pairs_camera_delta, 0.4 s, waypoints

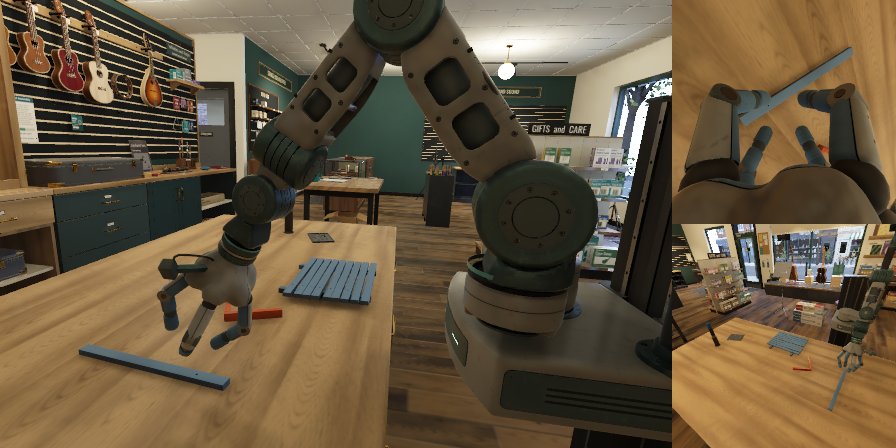R -231 176 585, -50 82 29, -3 -35 94, 56, tips 0 -37 157, 38 0 157, 0 37 157, -38 0 157. Base. Camera 398, 4 -98 -21

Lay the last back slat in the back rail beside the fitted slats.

position x=-9 y=+1 z=+4 rotation rx=+10.6 ry=-22.2 rz=-14.5 grip=-1 thumb thumb_x=+0 thumb_y=+0 thumb_z=+0 index index_x=+0 index_y=+0 index_z=+0 middle middle_x=+0 middle_y=+0 middle_z=+0 ring ring_x=+0 ring_y=+0 ring_z=+1
